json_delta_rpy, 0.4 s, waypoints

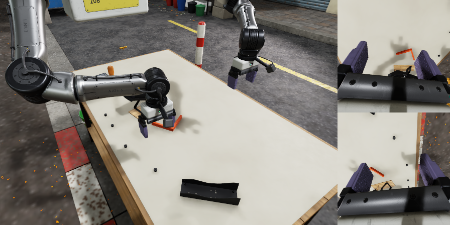R 448 -26 300, 0 0 -100, 0 -100 0, 94. L 445 372 359, 0 0 -100, 0 -100 0, 94. Base. Camera 943 -290 788, -67 42 -61, 53 85 0

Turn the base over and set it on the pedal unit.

{"right": {"position": {"x": -0.5, "y": 0.1, "z": -0.1}, "rotation": {"roll": 0.0, "pitch": 0.0, "yaw": -0.1}}, "left": {"position": {"x": -0.5, "y": 0.1, "z": 0.0}, "rotation": {"roll": 0.1, "pitch": 0.0, "yaw": 0.1}}, "base": {"forward": 115.0, "left": -0.2, "turn_left": 0.0}}
